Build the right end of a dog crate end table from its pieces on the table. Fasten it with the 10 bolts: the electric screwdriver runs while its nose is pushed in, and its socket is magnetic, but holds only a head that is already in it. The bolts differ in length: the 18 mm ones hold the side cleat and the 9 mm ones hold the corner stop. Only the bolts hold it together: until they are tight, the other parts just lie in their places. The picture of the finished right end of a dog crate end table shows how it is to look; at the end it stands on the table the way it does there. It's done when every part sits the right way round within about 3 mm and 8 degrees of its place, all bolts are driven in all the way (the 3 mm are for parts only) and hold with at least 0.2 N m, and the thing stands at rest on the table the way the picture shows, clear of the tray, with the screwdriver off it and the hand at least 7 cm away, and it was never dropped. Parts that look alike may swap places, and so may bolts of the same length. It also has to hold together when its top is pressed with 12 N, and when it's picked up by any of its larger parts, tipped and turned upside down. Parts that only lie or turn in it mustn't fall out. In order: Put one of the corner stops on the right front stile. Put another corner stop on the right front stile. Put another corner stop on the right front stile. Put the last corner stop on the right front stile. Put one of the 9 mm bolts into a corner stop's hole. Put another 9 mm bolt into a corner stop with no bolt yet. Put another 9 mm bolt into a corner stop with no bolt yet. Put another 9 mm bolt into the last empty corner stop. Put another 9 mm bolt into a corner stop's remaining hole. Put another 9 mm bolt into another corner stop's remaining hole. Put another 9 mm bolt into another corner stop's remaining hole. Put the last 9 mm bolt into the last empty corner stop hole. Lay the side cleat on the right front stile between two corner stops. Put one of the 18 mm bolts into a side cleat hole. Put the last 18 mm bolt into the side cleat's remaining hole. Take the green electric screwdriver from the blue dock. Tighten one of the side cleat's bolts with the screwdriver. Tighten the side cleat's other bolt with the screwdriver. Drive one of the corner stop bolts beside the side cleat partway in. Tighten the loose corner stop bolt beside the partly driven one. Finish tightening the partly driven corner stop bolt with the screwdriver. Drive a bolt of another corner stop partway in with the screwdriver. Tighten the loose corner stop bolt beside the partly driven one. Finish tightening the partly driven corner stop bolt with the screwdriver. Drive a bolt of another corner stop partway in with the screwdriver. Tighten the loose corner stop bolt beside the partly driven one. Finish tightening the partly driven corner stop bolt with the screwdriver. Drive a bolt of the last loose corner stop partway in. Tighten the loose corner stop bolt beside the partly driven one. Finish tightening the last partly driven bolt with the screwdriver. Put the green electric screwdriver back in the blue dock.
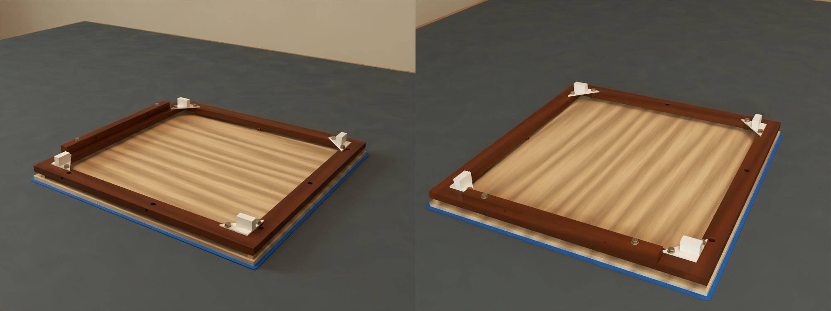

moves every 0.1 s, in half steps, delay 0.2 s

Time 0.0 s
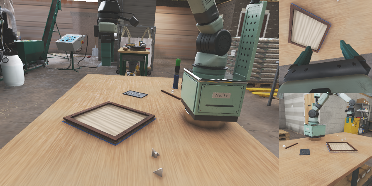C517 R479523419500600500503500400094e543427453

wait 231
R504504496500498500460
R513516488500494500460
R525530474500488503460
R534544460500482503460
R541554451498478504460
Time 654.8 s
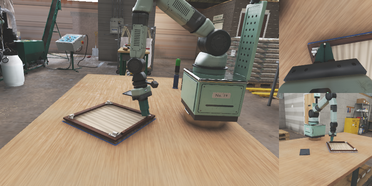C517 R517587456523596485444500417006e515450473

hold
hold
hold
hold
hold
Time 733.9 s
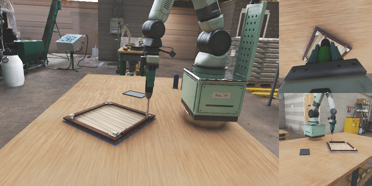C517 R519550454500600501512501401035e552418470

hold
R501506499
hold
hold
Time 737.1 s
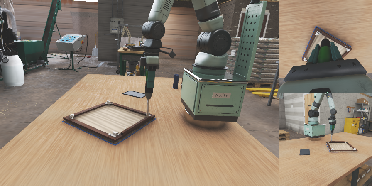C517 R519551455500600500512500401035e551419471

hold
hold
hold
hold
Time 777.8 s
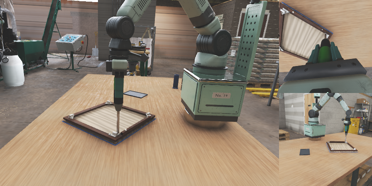C517 R489551417500600500512500401035e533434453

hold
R506500500
R503500503
R498498504
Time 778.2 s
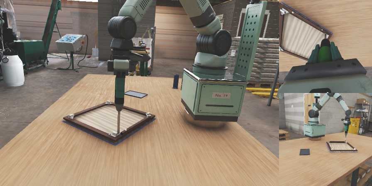C517 R490551416499600500513500401035e534434453

R497500503
R496500501
R496498498
R497498497
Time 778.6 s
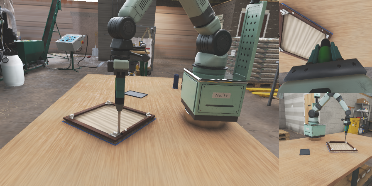C517 R490551417500600500512500401035e534434454

R499500496
R502500496
R503500497
R504500499499500501500
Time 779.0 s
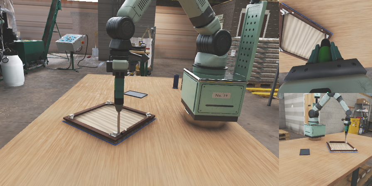C517 R490551416501600500512500401035e533435453

R504500502
hold
R499500501
hold
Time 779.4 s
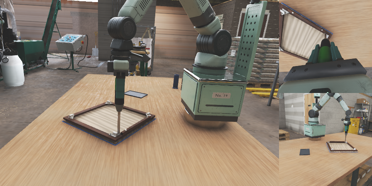C517 R490551416499600501512501401035e534434453

hold
hold
hold
hold
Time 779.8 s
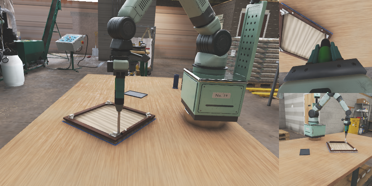C517 R490551416500600500512500401035e534434453

hold
Re512498481
hold
hold
hold
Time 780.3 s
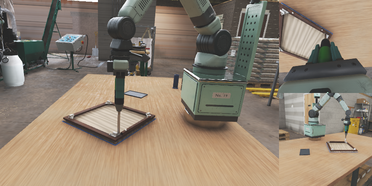C517 R490551417500600500512500401035e535434452

hold
hold
hold
hold
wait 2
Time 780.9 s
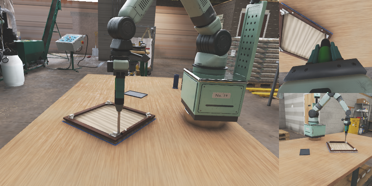C517 R490551416500600500512500401035e535434450

hold
hold
hold
hold
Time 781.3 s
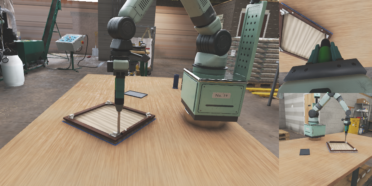C517 R490551416500600500512500401035e535434451

hold
R501500501
R504502502
R504504502
R501506501
R501508501
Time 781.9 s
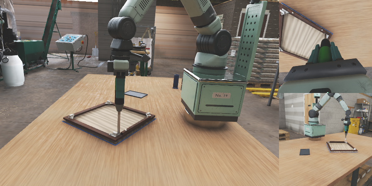C517 R490551417499600500512500401035e536434451

R501508501
R501508501
hold
hold
